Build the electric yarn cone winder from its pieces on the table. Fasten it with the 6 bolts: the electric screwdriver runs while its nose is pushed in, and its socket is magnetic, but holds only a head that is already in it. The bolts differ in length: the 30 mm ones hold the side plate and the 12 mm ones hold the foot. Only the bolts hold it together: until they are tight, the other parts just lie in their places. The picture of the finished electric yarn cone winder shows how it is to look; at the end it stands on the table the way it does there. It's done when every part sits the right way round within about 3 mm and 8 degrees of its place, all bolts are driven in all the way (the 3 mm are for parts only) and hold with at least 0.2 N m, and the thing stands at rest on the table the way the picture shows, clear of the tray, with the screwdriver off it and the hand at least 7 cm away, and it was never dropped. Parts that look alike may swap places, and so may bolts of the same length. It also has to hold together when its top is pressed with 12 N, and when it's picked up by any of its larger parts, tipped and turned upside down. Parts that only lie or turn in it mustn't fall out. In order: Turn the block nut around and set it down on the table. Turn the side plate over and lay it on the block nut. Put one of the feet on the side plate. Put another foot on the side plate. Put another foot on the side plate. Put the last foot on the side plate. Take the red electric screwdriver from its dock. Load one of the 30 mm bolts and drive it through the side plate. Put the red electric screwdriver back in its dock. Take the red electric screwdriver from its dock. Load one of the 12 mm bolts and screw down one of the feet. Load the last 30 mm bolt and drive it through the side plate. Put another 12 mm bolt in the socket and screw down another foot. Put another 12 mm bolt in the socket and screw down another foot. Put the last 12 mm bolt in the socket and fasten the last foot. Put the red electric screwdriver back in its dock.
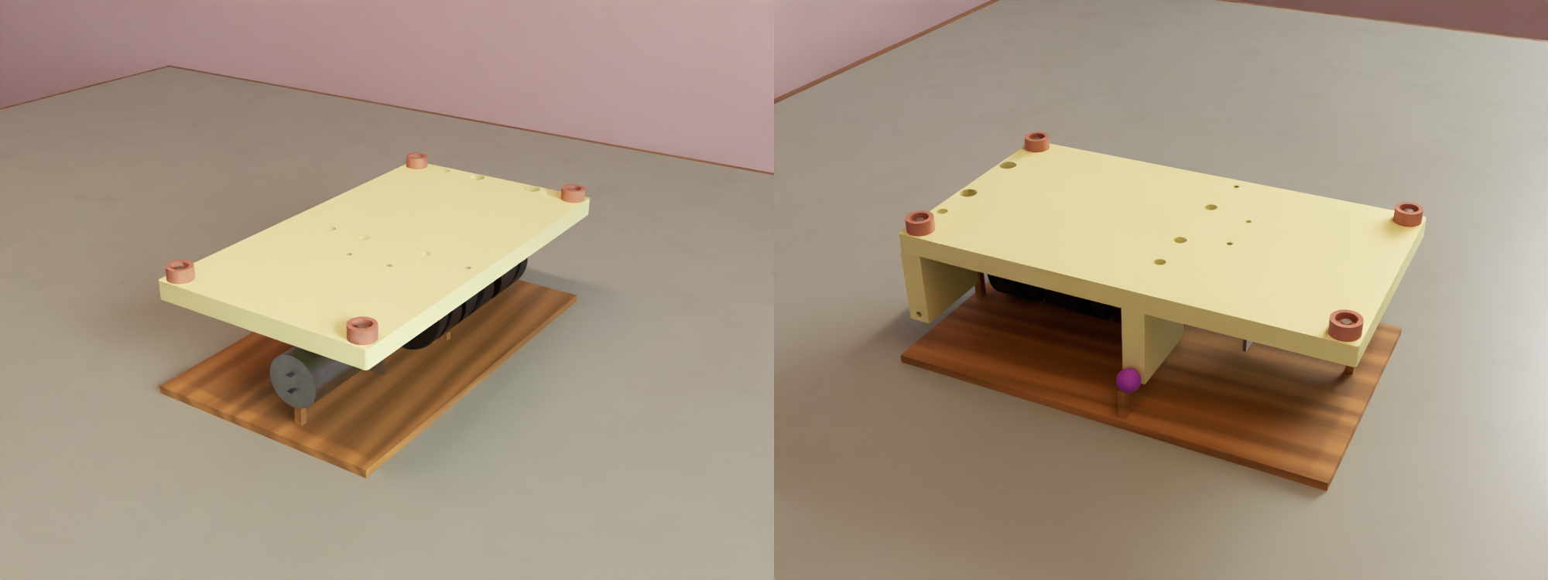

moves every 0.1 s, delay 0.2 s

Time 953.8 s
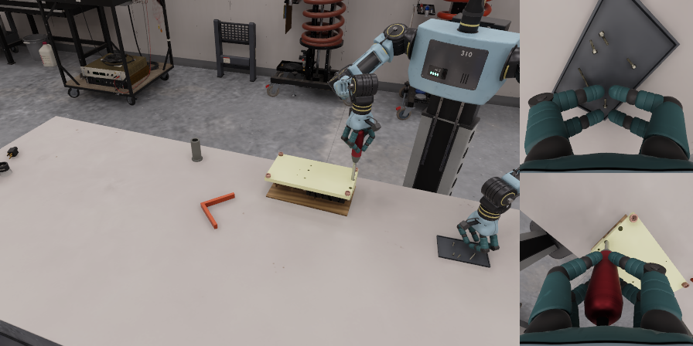C536 R581675526505600498409504458007t519488628i519510627m481510628r481488628e580649597 L668730464497600499469500595004t519510609i519490609m481490609r481510609e736646492

R501500502i502491496m502492496r502512494
R500501502i502491496m502492496r502512494
R500502502i502491496m502492497r502512495
Ri502491496m502492497r502512495
Ri502491496m502492497r502512495
R500501501i502491496m502492496r502512494
R500500501i502491496m502492496r502512494
Ri502491496m502492496r502512494
R500501501i502491496m502493497r502512495
Ri502491496m502493497r502512495
R500502502i502491496m502493497r502512495
R500502501i502491496m502493497r502512495
R500500500i502491496m502493497r502512494
Ri502491496m502493497r502512494
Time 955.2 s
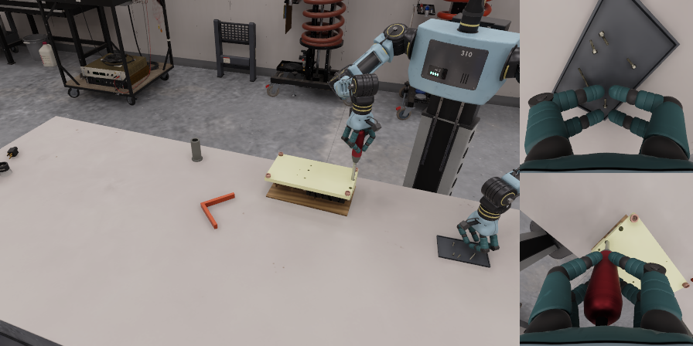C536 R582675526505600498409504458007t519488628i519510627m481510627r481488628e580649598 L668730464497600499469500595004t519510609i519490609m481490609r481510609e736646492

R500501501t499504498i502491496m502493497r502512494
Ri502491496m502493497r502511495
Ri502491496m502493497r502511495
Rt499504499i502491496m502492497r502511495
R500501500i502491496m502492497r502511495
R499500499i502491496m502493497r502511495
Ri502491496m502492497r502511495
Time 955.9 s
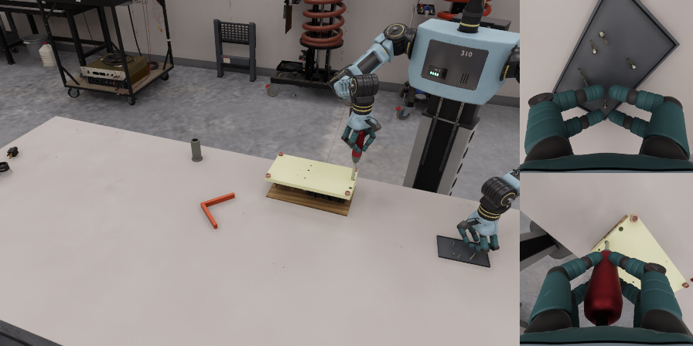C536 R582675526505600499409504458007t519487628i519510627m481510628r481488628e580649597 L668730464497600499469500595004t519510609i519490609m481490609r481510609e736646492

R499499500i502490496m502492497r502511495
R498498501i502490496m502492497r502511495
Ri502490496m502492497r502511495
R499498502i502490496m502492497r502511495
R499498503i502490496m502492497r502511495
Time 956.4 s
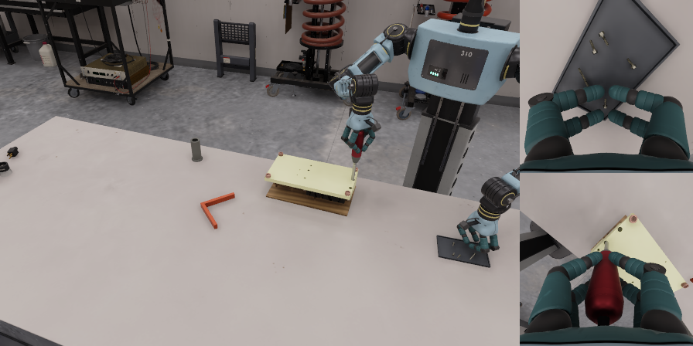C536 R581674525505600499409504458007t519488628i519511628m481510628r481489628e580649597 L668730464497600499469500595004t519510609i519490609m481490609r481510609e736646492

R500499502i502490495m502492496r502511494
R500500502i502490495m502492496r502511495
R500501501i502490495m502492496r502511495
R500502501i502490495m502492496r502511495
R500502502i502491496m502492497r502511495
Ri502491496m502492497r502511495
R500501501i502491496m502492497r502511495
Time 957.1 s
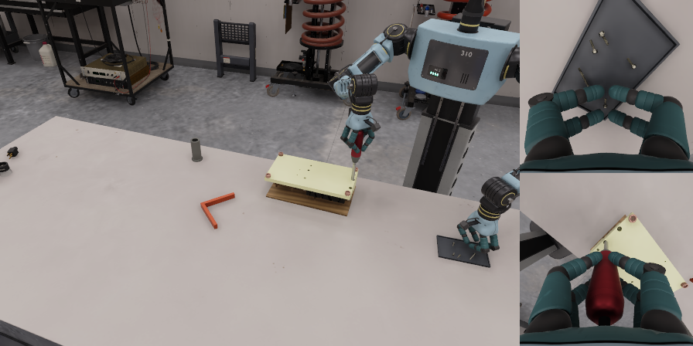C536 R581674526505600498409504458007t519487628i519510628m481510628r481488628e580649597 L668730464497600499469500595004t519510609i519490609m481490609r481510609e736646492

R499499502i502491496m502492497r502511495
R499500503i502491496m502492497r502511495
R500499504i502491495m502492496r502511495
R501499504i502491495m502492496r502511495
Ri502490495m502492496r502511495
R500498503i502490496m502492496r502511495
R501498503i502490496m502492496r502511495
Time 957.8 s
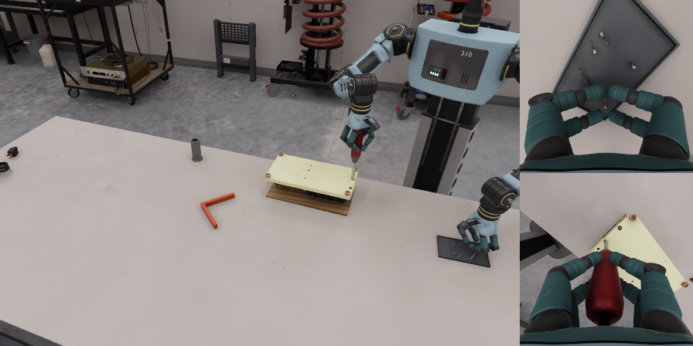C536 R581674526505600498409504458007t519488628i519510627m481510628r481488628e580649598 L668730464497600499469500595004t519510609i519490609m481490609r481510609e736646492

Ri502490496m502492496r502512495
R502500502i502490495m502492496r502512494
R501501502i502490495m502492496r502512494
R501503502t499505498i502490495m502492496r502512494
Ri502491496m502492497r502512495
R499502501i502491496m502492497r502511495
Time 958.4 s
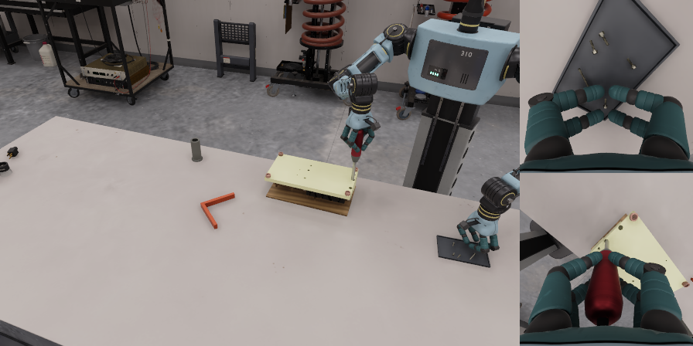C536 R581674527505600498409504458006t519487628i519510627m481510628r481488628e580649598 L668730464497600499469500595004t519510609i519490609m481490609r481510609e736646492

R499501500i502491496m502492497r502511495
R500499501i502491496m502492496r502511494
R501500502i502491496m502492496r502511494
Ri502491496m502492496r502511495
R501502502i502491496m502492496r502511495
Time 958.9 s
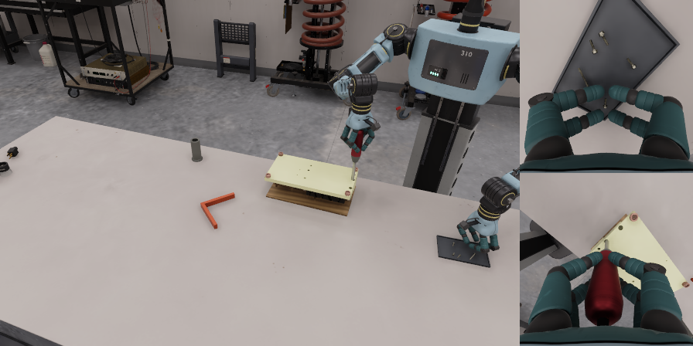C536 R581674526505600498409504458006t519488628i519510627m481510628r481488628e580649598 L668730464497600499469500595004t519510609i519490609m481490609r481510609e736646492

Ri502491496m502492497r502511495
R500502502i502491496m502492497r502511495
Ri502491496m502492497r502511495
R501500501i502491496m502492496r502511495
Ri502491496m502492496r502511495
R501501500i502491496m502492496r502511495
Ri502491496m502492497r502511495
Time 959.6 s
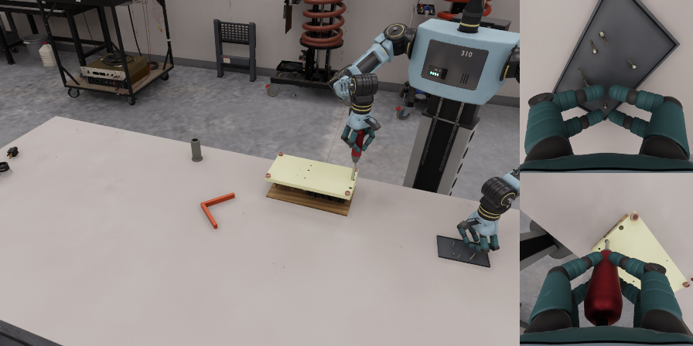C536 R582674527505600498409504458006t519488628i519510627m481510628r481488628e580650598 L668730464497600499469500595004t519510609i519490609m481490609r481510609e736646492

Ri502491496m502492497r502511495
Ri502491496m502492497r502511495
R501500502i502491496m502492497r502511495
R501500501i502491496m502492497r502511495
R501500500i502491496m502492497r502511495
R501499499i502491496m502492497r502511495
Ri502491496m502492497r502511495
Ri502491496m502492497r502511495
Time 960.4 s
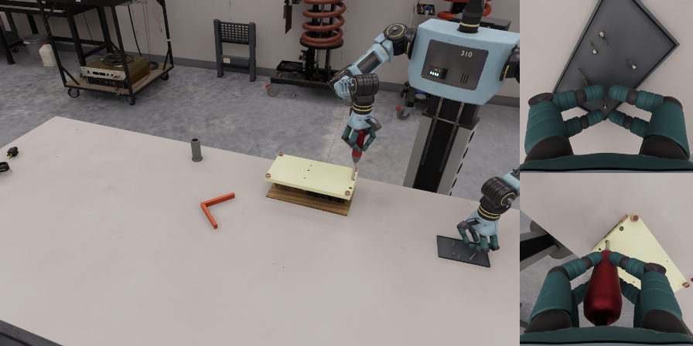C536 R582674526505600498409504458006t519488628i519510627m481510628r481488628e581649597 L668730464497600499469500595004t519510609i519490609m481490609r481510609e736646492

R500498500i502491496m502492497r502511495
R500498499i502490496m502492497r502511495
R500499500i502490496m502492497r502511495
R501501501i502490496m502492497r502511495
Ri502490495m502492496r502511495
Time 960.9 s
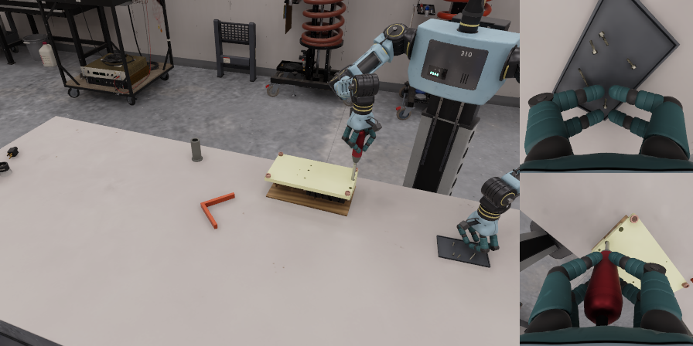C536 R582674525505600499409504458007t519488628i519511628m481510628r481488628e581649597 L668730464497600499469500595004t519510609i519490609m481490609r481510609e736646492

Ri502490495m502492496r502511495
Ri502490496m502492497r502511495
R499501501i502491496m502493497r502511495
R499500500i502491496m502493497r502511495
R498500500i502490496m502493497r502511495
R499499500i502490495m502493497r502511495
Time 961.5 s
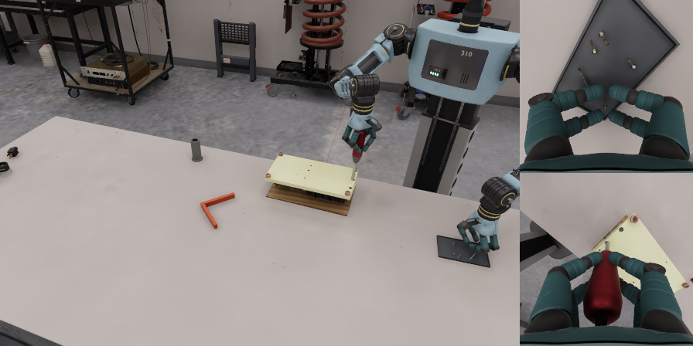C536 R582674526505600499409504458007t519488628i519510627m481510627r481488628e581649597 L668730464497600499469500595004t519510609i519490609m481490609r481510609e736646492

R499498500i502490495m502493497r502511495
R499499500i502490495m502493497r502511495
R499498501i502490495m502493497r502511495
R498497502i502490495m502493497r502511495
R499498502i502490495m502492497r502511495
